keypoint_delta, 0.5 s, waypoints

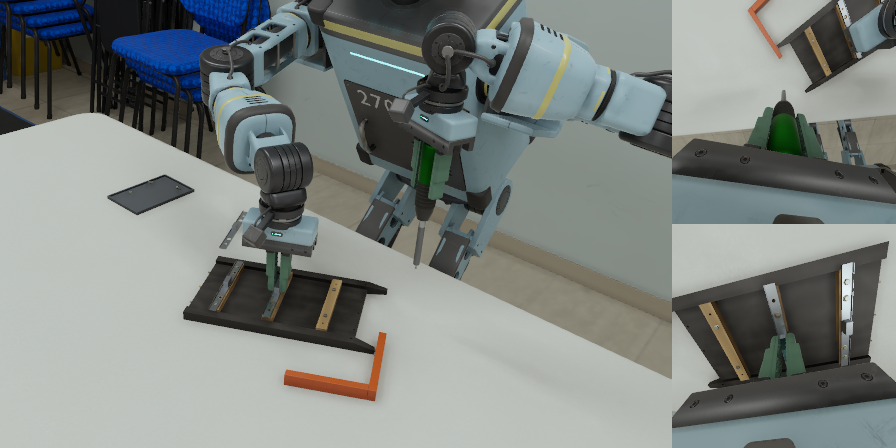R -43 659 938, 0 100 0, -98 0 18, 8. L 169 448 909, 0 100 0, -53 0 85, 31. Base. Camera 1461, 4 50 87, 100 -8 0

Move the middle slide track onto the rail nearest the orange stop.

R500483500496500501504500499 L500499500516500474484500527
